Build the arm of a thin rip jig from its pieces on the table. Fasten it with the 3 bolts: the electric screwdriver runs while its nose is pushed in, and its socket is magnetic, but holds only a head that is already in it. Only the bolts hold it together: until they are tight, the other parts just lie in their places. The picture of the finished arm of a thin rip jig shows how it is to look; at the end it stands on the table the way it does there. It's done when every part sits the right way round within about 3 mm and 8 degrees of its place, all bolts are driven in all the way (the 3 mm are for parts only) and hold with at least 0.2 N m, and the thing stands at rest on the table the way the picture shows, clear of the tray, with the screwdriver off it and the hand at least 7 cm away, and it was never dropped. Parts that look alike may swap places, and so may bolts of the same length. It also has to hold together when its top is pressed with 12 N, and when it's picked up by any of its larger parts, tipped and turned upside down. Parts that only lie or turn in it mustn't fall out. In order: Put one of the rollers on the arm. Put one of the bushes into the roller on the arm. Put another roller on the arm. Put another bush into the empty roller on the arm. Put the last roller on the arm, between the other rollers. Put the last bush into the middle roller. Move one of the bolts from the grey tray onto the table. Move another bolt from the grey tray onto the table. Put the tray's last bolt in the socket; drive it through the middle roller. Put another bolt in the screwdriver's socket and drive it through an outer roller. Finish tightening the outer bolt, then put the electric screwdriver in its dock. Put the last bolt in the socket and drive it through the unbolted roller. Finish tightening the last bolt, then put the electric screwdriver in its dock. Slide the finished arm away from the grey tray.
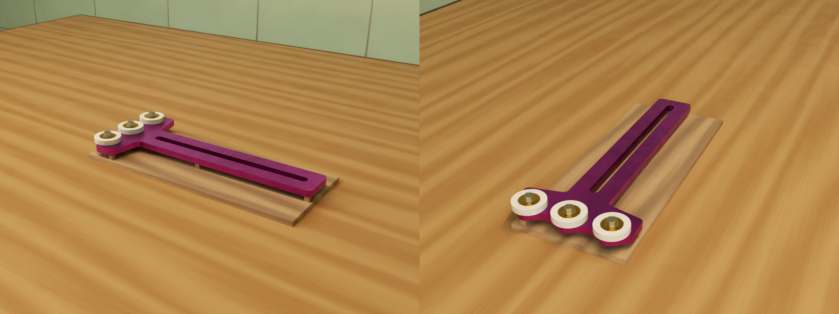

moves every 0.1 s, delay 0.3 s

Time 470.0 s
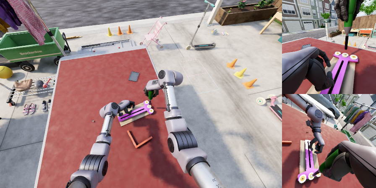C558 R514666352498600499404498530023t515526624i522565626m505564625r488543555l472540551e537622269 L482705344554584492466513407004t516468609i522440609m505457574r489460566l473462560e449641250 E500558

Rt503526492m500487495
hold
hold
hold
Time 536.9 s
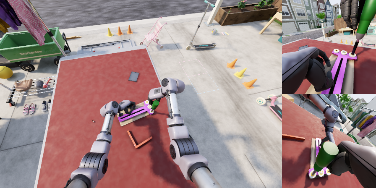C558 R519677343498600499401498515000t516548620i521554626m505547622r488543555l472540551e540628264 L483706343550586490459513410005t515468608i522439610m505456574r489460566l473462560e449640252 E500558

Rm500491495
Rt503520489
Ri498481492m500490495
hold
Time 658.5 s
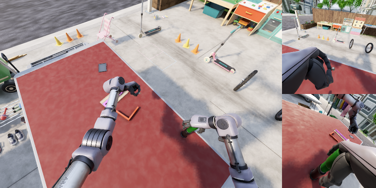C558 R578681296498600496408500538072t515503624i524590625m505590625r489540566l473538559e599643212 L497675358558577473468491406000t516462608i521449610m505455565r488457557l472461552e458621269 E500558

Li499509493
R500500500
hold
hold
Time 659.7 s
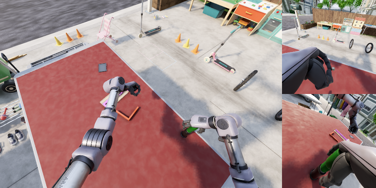C558 R578681296498600495408500538071t515504624i524590625m505589625r489540566l473538559e599643212 L497675358558577473468491406000t516461608i521449610m505455563r488457556l472460551e458621269 E500558

Rt500505500i500495500m500495500
Rt500504500i500495500m500495500
Rt500504500i500495500m500495500
Rt500504500i500495500m500495500
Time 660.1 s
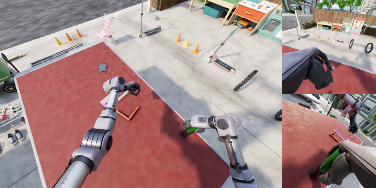C558 R578681296498600495408500538057t515511624i524583625m505583625r489540566l473538559e599643212 L497675358558577473468491406000t516461608i521449610m505455563r488457556l472460551e458621269 E500558

Rt500504500i500495500m500495500
Rt500504500i500495500m500495500
Rt500504500i500495500m500495500
Rt500504500i500495500m500495500
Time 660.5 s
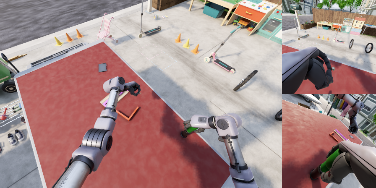C558 R578681296498600495408500538046t515516624i523577625m505576625r489540566l473538559e599643212 L497675358558577473468491406000t516461608i521449610m505455563r488457556l472460551e458621269 E500558

Rt500504500i499495500m500495500
Rt500504500i499495500m500495500
Rt500504500i499495500m500499500
Rt500504500i500499500
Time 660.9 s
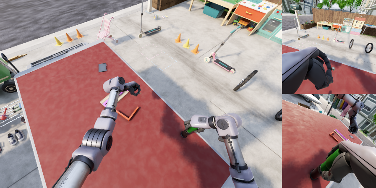C558 R578681296498600495408500538035t515520624i523570625m505570625r489540566l473538559e599643212 L497675358558577473468491406000t516461608i521449610m505455563r488457556l472460551e458621269 E500558

Rt500504500
Rt500505500
Rt499500500i500498500m500499500
Rt501511497i499492498m500493498r500500499l500500499
Rt502523492i499486496m500487495r500500497l500500497
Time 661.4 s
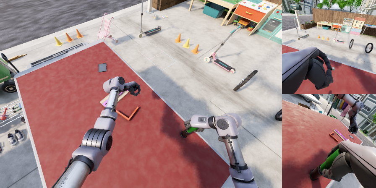C558 R578681296498600496408500539028t515526624i522568626m505569626r489540566l473538559e599643212 L497675358558577473468491406000t516461608i521449610m505455563r488457556l472460551e458621269 E500558

Rt503531488i499482494m500483493
Rr500500497l500500498 Li499509494
Ri499482494r500500497l500500498
Rt504530488l500500498
Rr500500497l500500498
Rl500501498
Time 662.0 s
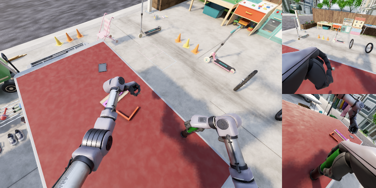C558 R578681295498600495408500539023t515528624i522566625m505567625r489540562l473538556e599643212 L497675358558577473468491406000t516461608i521449610m505455563r488457556l472460551e458621269 E500558

Rr500501497l500501498
Rl500501498
Rr500501498l500501498 Lt501492496
Rr500501499
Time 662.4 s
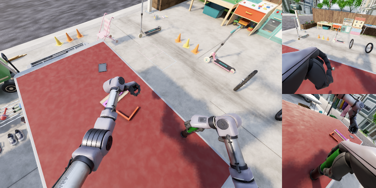C558 R578681295498600495408500539023t515529624i522566625m505567625r489540559l473538554e599643212 L497675358558577473468491406000t516461608i521449610m505455563r488457556l472460551e458621269 E500558

Rr500501499l500501499
Rr500501499
hold
hold
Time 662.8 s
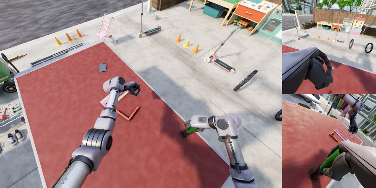C558 R578681295498600495408500539023t515529624i522566625m505567625r488542557l472540551e599643212 L497675358558577473468491406000t515461608i521449610m505455563r488457556l472460551e458621269 E500558

hold
hold
hold
Lt503492496
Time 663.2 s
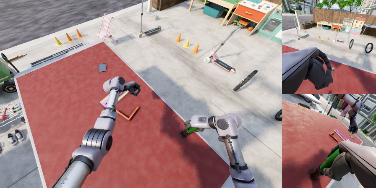C558 R578681295498600495408500539023t515529624i522566625m505567625r488543556l472540551e599643212 L497675358558577473468491406000t515461608i521449609m505455563r488457556l472460551e458621269 E500558

hold
R500499500
R500498500
R500495500
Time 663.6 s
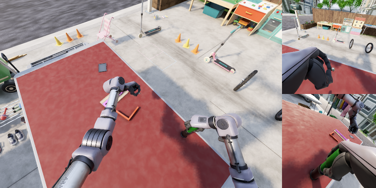C558 R578681295498600495408500539023t515529624i522566625m505567625r488543556l472540551e599643212 L497675358558577473468491406000t515461608i521449609m505455563r488457556l472460551e458621269 E500558

R500491500
R500485500
R500481501
R500477501
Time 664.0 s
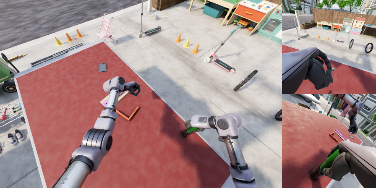C558 R578680295498600495408500539023t515528624i522566625m505567625r488543556l472540551e599643212 L497675358558577473468491406000t515461608i521449609m505455563r488457556l472460551e458621269 E500558

R500474500
R500471500
R500469501
R500469501
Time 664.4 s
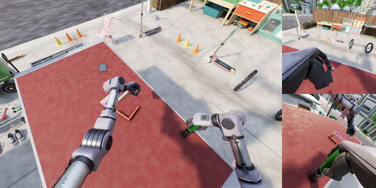C558 R577671295498600496408500538023t515528624i522566625m505567625r488543556l472540551e603640212 L497675358558577473468491406000t515461608i521449609m505455563r488457556l472460551e458621269 E500558

R500471501
R500474501
R501480500t505530488
R500486500
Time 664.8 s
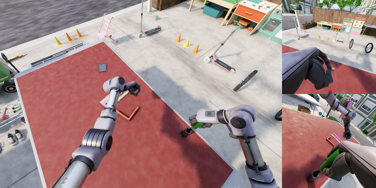C558 R577658295498600495408500538023t515528624i522566625m505567625r488543556l472540551e609635214 L497675358558577473468491406000t515461608i521449609m505455563r488457556l472460551e458621269 E500558

R501490500
R500494500
Rt503530488
hold
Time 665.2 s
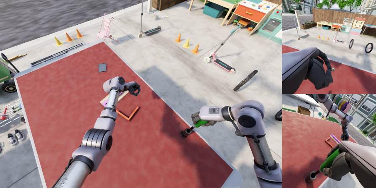C558 R577651295498600495408500538023t516528624i522566625m505567625r488543556l472540551e614630216 L497675358558577473468491406000t515461608i521449609m505455563r488457556l472460551e458621269 E500558

hold
hold
hold
hold
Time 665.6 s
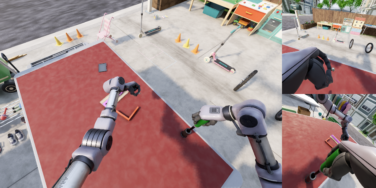C558 R577650295498600495408500538023t516528624i522566625m505567625r488543556l472540551e615629216 L497675358558577473468491406000t515461608i521449609m505455563r488457556l472460551e458621269 E500558

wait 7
Rt502530488
hold
hold
Rt504530488
hold
hold
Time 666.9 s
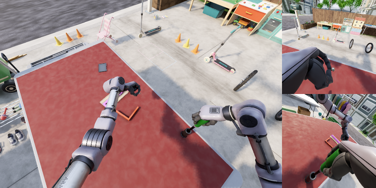C558 R578650295498600495408500538023t515528624i522566625m505567625r488543556l472540551e615630216 L497675358558577473468491406000t515461608i521449609m505455563r488457556l472460551e458621269 E500558

hold
hold
hold
hold
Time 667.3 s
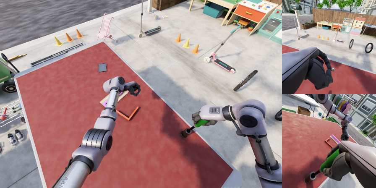C558 R578650295498600495408500538023t515528624i522566625m505567625r488543556l472540551e615630216 L497675358558577473468491406000t515461608i521449609m505455563r488457556l472460551e458621269 E500558

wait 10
Rt505530488
hold
hold
hold
Rt503530488
hold
hold
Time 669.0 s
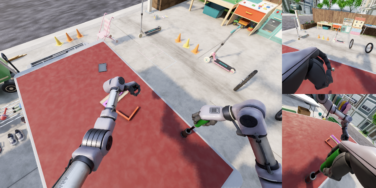C558 R578650295498600495408500538023t516528624i522566625m505567625r488543556l472540551e615630216 L497675358558577473468491406000t515461608i521449609m505455563r488457556l472460551e458621269 E500558

hold
hold
hold
hold
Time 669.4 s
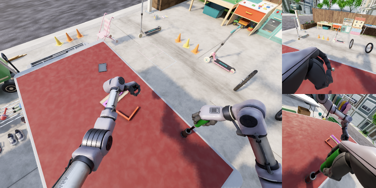C558 R578650295498600495408500538023t516528624i522566625m505567625r488543556l472540551e615630216 L497675358558577473468491406000t515461608i521449609m505455563r488457556l472460551e458621269 E500558

hold
R499497502501499500500
R497495503502498501500
R493493505503497502500
R490490506505495502500
R486486509507493503500 Lt504491496
R483483511508492503500
R480481514510491504500
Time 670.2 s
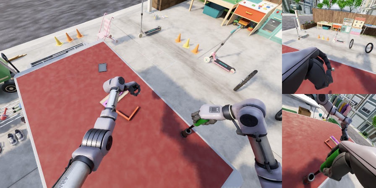C558 R576648296497600498407498536023t516528624i522566625m505567625r488543556l472540551e614630218 L497675358558577473468491406000t515461608i521449609m505455563r488457556l472460551e458621269 E500558

R478481515512489505500 Lt503491495
R476481516513488506500
R475483517513488506500
R475487518513488505500
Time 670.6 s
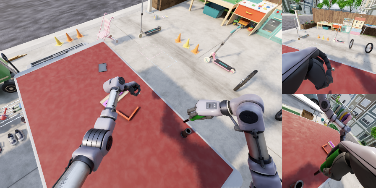C558 R569642302492599510403490524023t516528624i522566625m505567625r488543556l472540551e609633224 L497675358558577473468491406000t516461608i521449610m505455563r488457556l472460551e458621269 E500558

R475490517513488505500
R475494517512488506500
R476498517512488505500m500485494
R475503517513488505500
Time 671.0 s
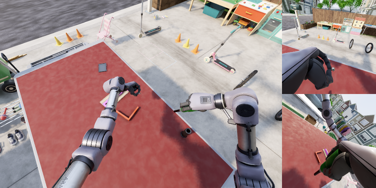C558 R558635310481594527402479502023t516528624i522566625m505567625r488543556l472540551e599636232 L497675358558577473468491406000t515461608i521449610m505455563r488457556l472460551e458621269 E500558

R475506517513488505500
R475510517513488505500
R475513518513488505500
R475516517513488506500t503530488
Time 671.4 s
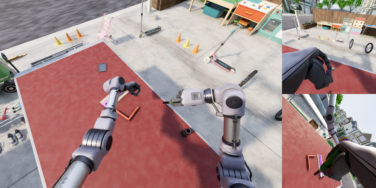C558 R546634318467586539406473479023t516528624i522566625m505567625r488543556l472540551e587639239 L497675358558577473468491406000t515461608i521449610m505455563r488457556l472460551e458621269 E500558

R477517517512488505500
R480516515511490504500
R483515513510491504500
R486514511508493503500
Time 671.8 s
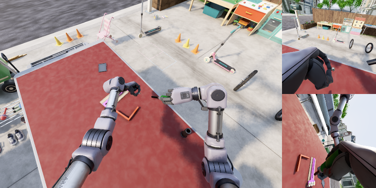C558 R534639327452574548414472457023t516528624i522566625m505567625r488543556l472540551e574641244 L497675358558577473468491406000t515461608i521449610m505455563r488457556l472460551e458621269 E500558

R489511508506495502500
R492508506504496501500
R495505504503498501500t502530488
R498502502
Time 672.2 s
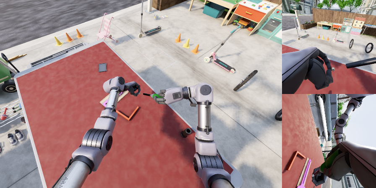C558 R526646333441563550423475442023t516528624i522566625m505567625r488543556l472540551e567640248 L497675358558577473468491406000t515461608i521449610m505455563r488457556l472460551e458621269 E500558

R500500500500500500500
hold
hold
hold
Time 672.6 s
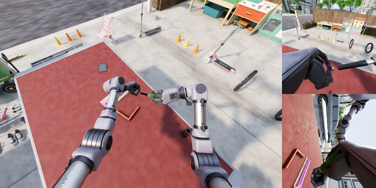C558 R523649335438560551426477437023t515528624i522566625m505567625r488543556l472540551e565639250 L497675358558577473468491406000t515461608i521449610m505455563r488457556l472460551e458621269 E500558

hold
Rt503530488
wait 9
B504498504
B513494513
B524489525
Rt504530488 B535484536
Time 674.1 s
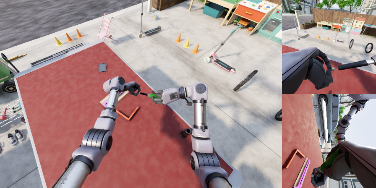C558 R523649335438560551426477438023t515528624i522566625m505567625r488543556l472540551e565639250 L497675358558577473468491406000t515461608i521449610m505455563r488457556l472460551e458621269 E500558

B544480544
B551477551
B556475557
B558475559
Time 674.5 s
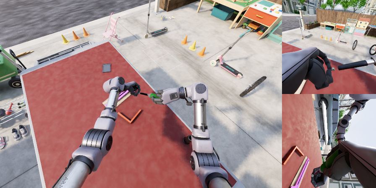C558 R518646339437560549427477435023t515528624i522566625m505567625r488543556l472540551e562637256 L492672362559577475471491405000t515461608i521449610m505455563r488457556l472460551e455618272 E500558

B558475558
B555476556
Rt502530488 B549479550
B542481543
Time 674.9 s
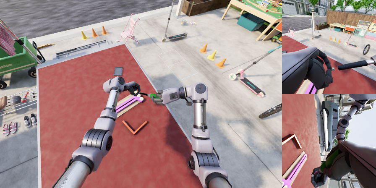C558 R521643341437560549428477435023t516528624i522566625m505567625r488543556l472540551e565634258 L494669364559577475471491405000t515461608i521449610m505455563r488457556l472460551e458616273 E500558

B533485534
B522490523
B512495512
hold
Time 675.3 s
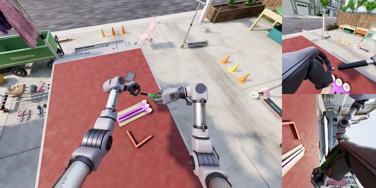C558 R521648341437560549428477435023t515528624i522566625m505567625r488543556l472540551e566638257 L495674364559577475471491405000t516461608i521449610m505455563r488457556l472460551e459620273 E500558

hold
hold
hold
hold
